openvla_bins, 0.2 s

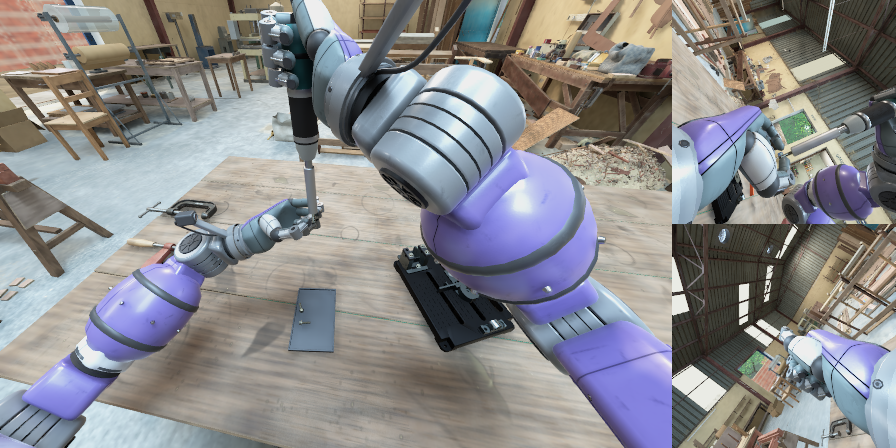R -99 -182 211, -97 -22 4, 20 -75 63, 0, tips 54 100 78, 22 35 61, 5 32 59, -11 29 55. L -29 -7 356, 83 8 -55, -47 61 -64, 5, tips 18 -33 106, 18 -62 108, 6 -43 74, -10 -40 66. Base. Head 10 42. Camera 516, 0 -74 -67

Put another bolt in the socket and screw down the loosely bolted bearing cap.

130 128 127 128 128 128 0 128 128 128 128 128 128 128 128 128 128 128 128 128 128 128 128 128 128 14 128 128 128 128 128 128 128 128 128 128 128 128 128 128 128 128 128
